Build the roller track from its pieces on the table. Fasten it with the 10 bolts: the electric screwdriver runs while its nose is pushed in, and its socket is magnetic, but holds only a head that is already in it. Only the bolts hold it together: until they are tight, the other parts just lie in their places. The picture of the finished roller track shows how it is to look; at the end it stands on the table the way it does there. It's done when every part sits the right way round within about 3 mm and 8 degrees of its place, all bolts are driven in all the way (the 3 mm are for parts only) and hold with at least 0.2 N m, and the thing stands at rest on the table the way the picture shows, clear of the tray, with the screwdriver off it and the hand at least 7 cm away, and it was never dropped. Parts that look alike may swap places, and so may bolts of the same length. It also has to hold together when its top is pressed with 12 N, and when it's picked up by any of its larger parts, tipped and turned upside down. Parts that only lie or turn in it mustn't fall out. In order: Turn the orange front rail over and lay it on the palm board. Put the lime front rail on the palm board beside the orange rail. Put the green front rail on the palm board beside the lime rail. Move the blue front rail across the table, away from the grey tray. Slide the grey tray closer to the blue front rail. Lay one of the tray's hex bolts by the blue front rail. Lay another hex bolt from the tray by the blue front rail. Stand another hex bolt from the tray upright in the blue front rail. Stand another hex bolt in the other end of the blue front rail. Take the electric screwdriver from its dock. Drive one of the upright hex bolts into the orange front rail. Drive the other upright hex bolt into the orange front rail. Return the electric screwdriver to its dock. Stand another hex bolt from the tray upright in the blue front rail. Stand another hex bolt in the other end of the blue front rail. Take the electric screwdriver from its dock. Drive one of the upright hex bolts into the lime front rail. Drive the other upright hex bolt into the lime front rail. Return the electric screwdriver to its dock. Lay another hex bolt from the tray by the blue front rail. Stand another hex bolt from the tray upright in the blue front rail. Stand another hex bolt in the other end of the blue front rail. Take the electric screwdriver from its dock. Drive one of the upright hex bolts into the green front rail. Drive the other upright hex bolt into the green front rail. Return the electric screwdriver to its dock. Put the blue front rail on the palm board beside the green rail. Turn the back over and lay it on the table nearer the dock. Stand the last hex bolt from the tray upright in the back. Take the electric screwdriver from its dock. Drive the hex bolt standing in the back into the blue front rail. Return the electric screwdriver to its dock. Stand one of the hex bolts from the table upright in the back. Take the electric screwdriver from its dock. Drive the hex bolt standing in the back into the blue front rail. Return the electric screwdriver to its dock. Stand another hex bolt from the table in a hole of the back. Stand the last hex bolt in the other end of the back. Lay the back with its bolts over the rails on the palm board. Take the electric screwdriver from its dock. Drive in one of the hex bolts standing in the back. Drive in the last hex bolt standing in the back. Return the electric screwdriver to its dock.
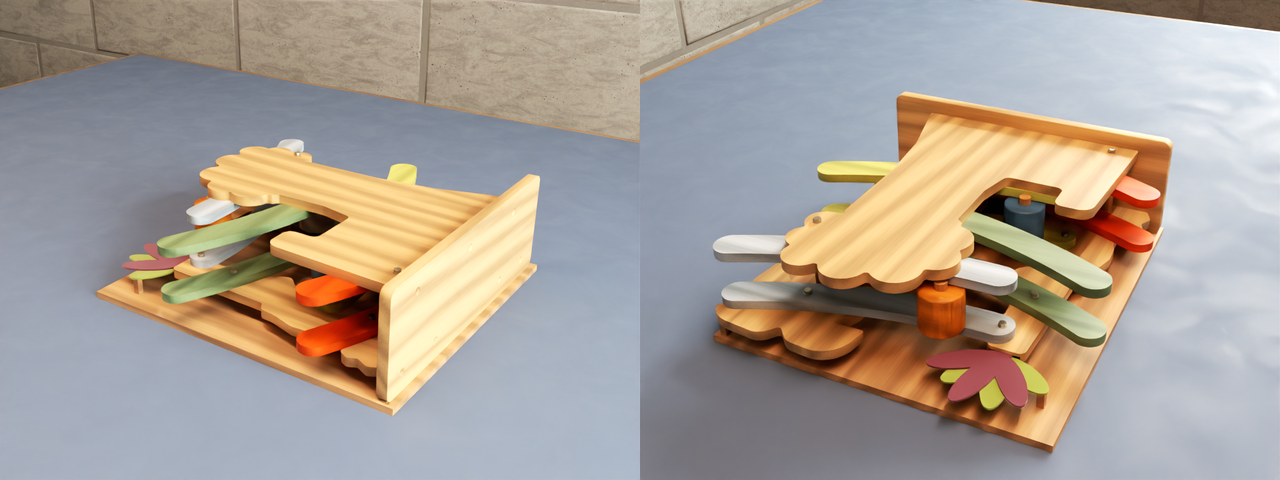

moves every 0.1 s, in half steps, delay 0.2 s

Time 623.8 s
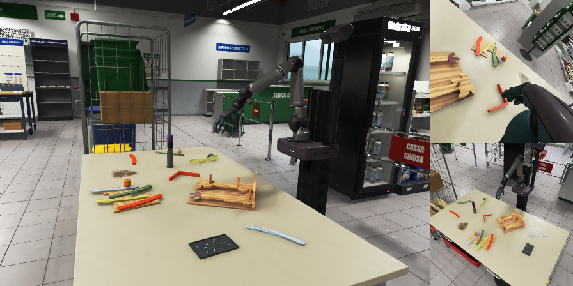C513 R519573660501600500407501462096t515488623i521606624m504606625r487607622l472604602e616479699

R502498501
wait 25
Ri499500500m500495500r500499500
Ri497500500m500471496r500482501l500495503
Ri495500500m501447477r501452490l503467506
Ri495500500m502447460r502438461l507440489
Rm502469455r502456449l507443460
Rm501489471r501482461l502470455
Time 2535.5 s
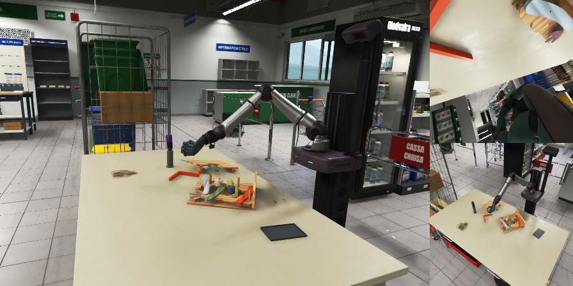C513 R457596647400496501497565424000t518541606i519554607m507545565r490542558l479541553e575519682

R540512534497494491500
R540510531497494491500
R540510526497496491500
R540510526498496489500
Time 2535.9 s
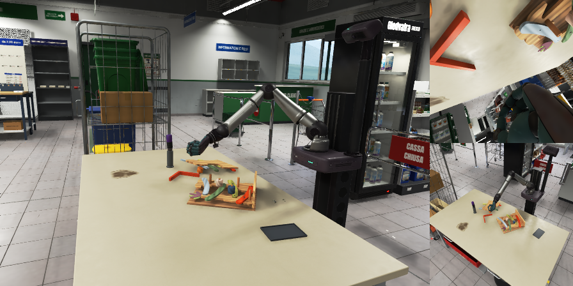C513 R464598653400502498503563422000t518541606i519554607m507545565r490542558l479541553e579517686

R531506518498496492500
hold
R508500503
hold
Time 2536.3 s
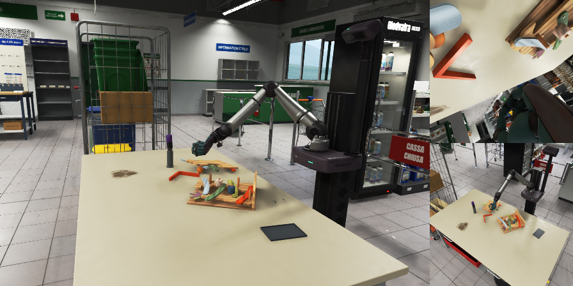C513 R470600657400507495508561422000t518541606i519554607m507545565r490542558l479541553e582515687

hold
hold
R504498501
R518502509498500496500
R533504519498498492500
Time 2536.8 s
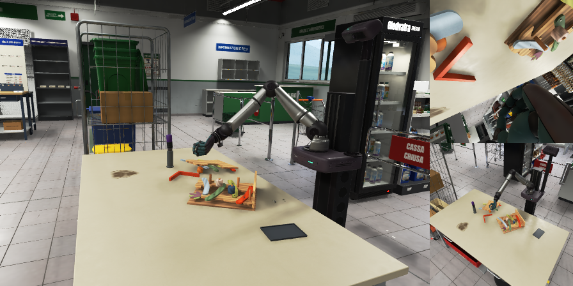C513 R470600657400508495509561422000t518541606i519554607m507545565r490542558l479541553e582515687

R542506527496496488500
R543508529496496488500e519486508
R545512530494496487500
R545512530495498485500
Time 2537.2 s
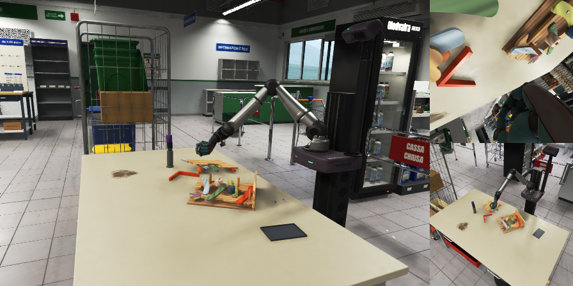C513 R476602661401513493513559420000t518541606i519554607m507545565r490542558l479541553e584512688

R549512527495498485500
R551512524495498485500
R553512525495498485500
R553514525494498484500
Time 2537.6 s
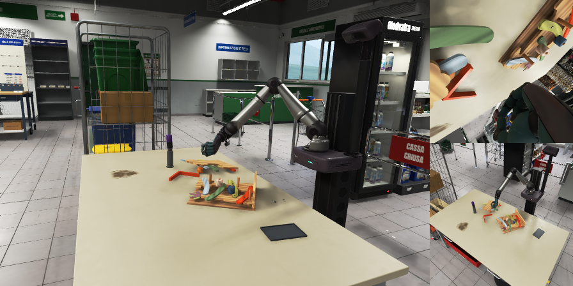C513 R484604665403521492519555419000t518541606i519554607m507545565r490542558l479541553e588510688

R552514527495498482500
R552514527495498482500
R555512526495498482500
R556514527493498481500e516490505
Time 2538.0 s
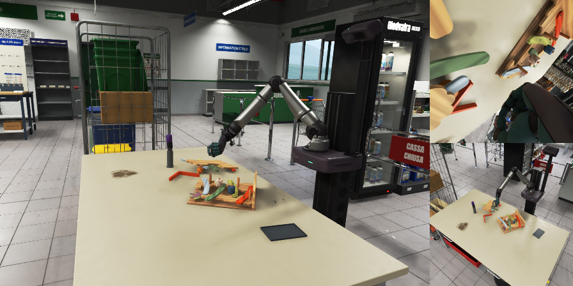C513 R493607670405531490525551418000t518541606i519554607m507545565r490542558l479541553e590507688

R559512527493498481500
R557512530492500480500
R553512528492500480500
R553512528492500480500
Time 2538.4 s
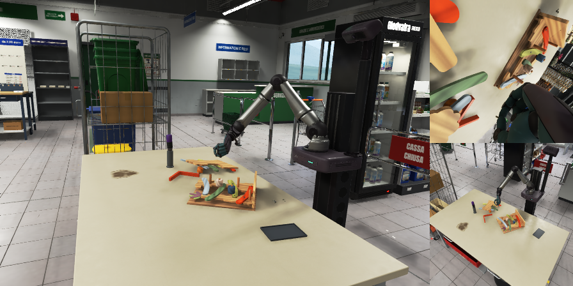C513 R501610674409539488531545416000t518541606i519554607m507545565r490542558l479541553e592506689

R555512526493500478500
R553510525493500478500
R551510524491502477500
R550512526491502477500
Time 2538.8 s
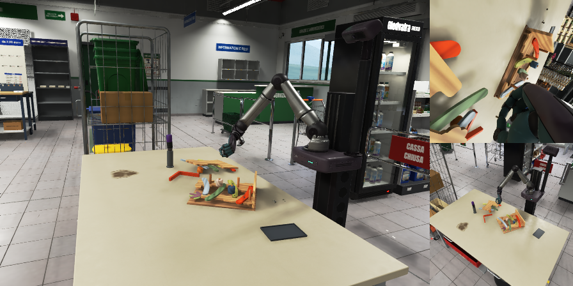C513 R512613679415551485536535414000t518541606i519554607m507545565r490542558l479541553e594504689

R549512527491502477500
R547512526491502477500
R546514528489504476500e501506513
R546516528489504476500
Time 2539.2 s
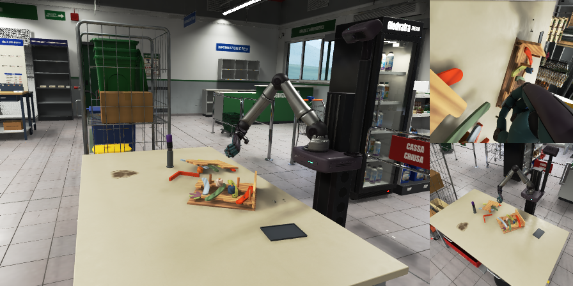C513 R519615683421559483539527412000t518541606i519554607m507545565r490542558l479541553e595504689

R542516530490504475500
R538518530489504473500
R532520528489504473500
R528522530489506473500
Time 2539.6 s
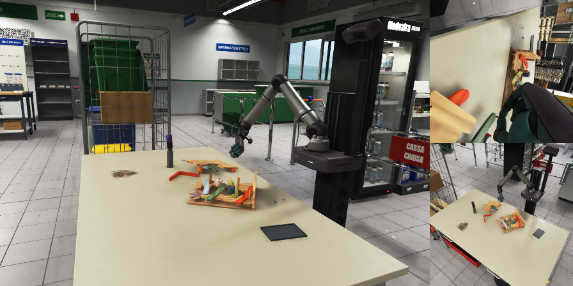C513 R528618688432570481540514409000t518541606i519554607m507545565r490542558l479541553e594506692

R522526536489506476500
R516532542492504480500
R508540546493502486500
R504544545496502492500
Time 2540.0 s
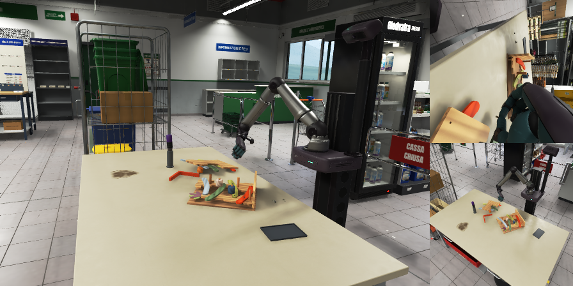C513 R532623694442578477538502408000t518541606i519554607m507545565r490542558l479541553e590512695

R501542542498502496500
R500538533
R499528523e495528523
R498518513
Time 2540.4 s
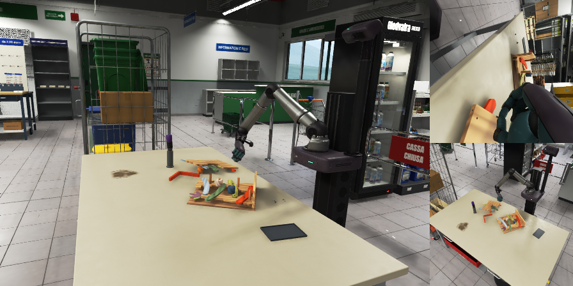C513 R533631702445580476537498407000t518541606i519554607m507545565r490542558l479541553e587520700

R501508506
R502502501
hold
hold
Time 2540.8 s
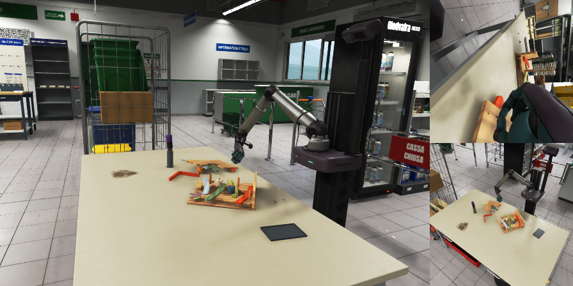C513 R532633704445580476537498407000t518541606i519554607m507545565r490542558l479541553e587522702

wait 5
R501500498499500502500
R503500499498500506500
R504500501495500511500
R506500502492500519500
R506502502488500526500
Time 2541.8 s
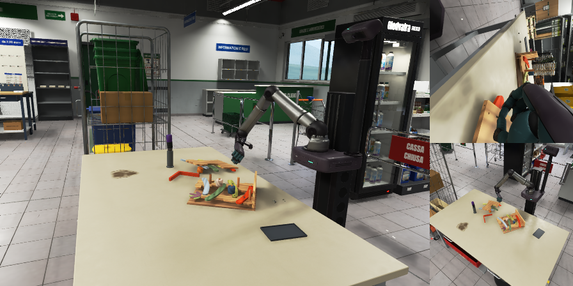C513 R532634704443579476537498407000t518541606i519554607m507545565r490542558l479541553e587522703

R507506500487500530500
R507506500486502532500
R507506500488502533500
R506506499487502530500
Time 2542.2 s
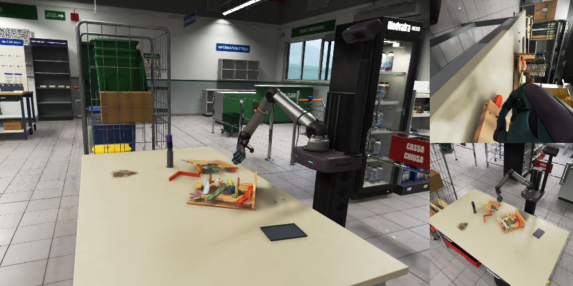C513 R533634704431566471537498407000t518541606i519554607m507545565r490542558l479541553e591526709

R506504499490500527500
R504504498491500521500
hold
hold
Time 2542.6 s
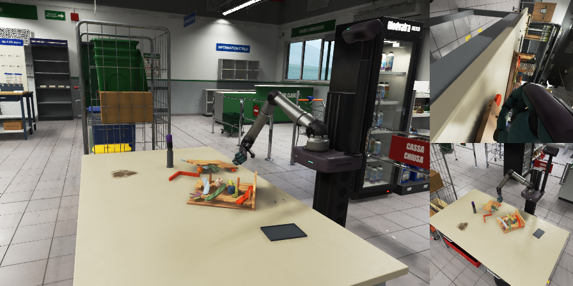C513 R533635704421552467537498407000t518541606i519554607m507545565r490542558l479541553e595530715

hold
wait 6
R506502499497500508500
R510504499495498516500e518522524
R509506501493500517500t499503498
